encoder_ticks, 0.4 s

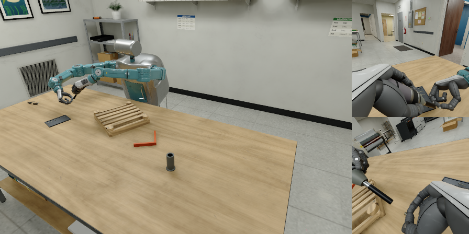R joints 107 49 -90 67 141 -64 15, 639 -201 108, -45 76 -47, 89 33 -32, 0, tips 17 39 105, 19 52 108, 7 45 62. L joints 126 18 -94 85 86 -39 78, 643 -97 215, -9 -67 -74, -98 20 -6, 25, tips 18 -27 123, 23 -67 124, 5 -67 124. Torso joints 106. Base. Camera 1487 1180 761, -75 -45 -49, -50 87 -2
3267,2609,1028,2815,3657,1321,2215,0,17,39,105,19,52,108,7,45,62,3484,2257,978,3015,3026,1607,2931,25,18,-27,123,23,-67,124,5,-67,124,106,0,0,2048

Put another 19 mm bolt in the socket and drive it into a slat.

3267,2610,1028,2815,3657,1321,2215,0,19,43,103,20,48,105,7,45,63,3485,2257,978,3015,3027,1606,2930,9,19,-58,111,21,-51,118,6,-53,118,106,0,0,2048
